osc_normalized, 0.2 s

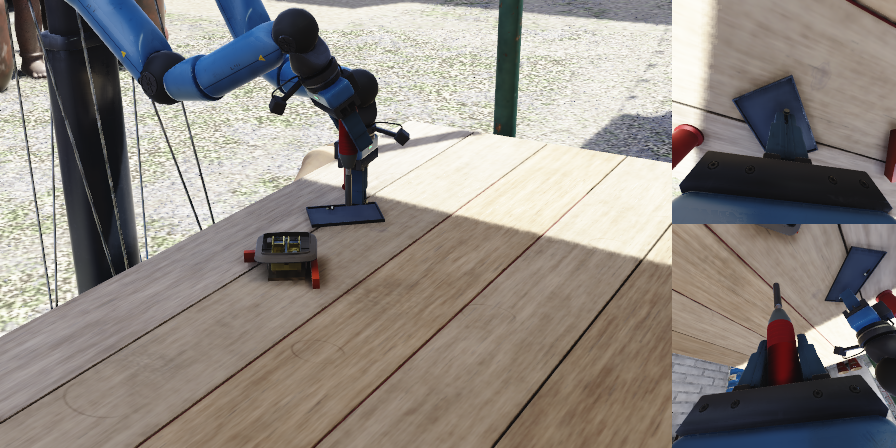R 704 -149 238, 25 41 -88, -85 53 1, 38. L 596 29 46, -1 -2 -100, 15 -99 2, 3. Base. Camera 1514 -1475 740, -50 77 -39, 84 54 -2

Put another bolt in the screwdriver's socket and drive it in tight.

[0.000, 0.000, 0.000, 0.000, 0.000, 0.000, 0.40, 0.012, -0.043, 0.002, -0.122, 0.004, 0.248, 1.00, 0.000, 0.000, 0.000]
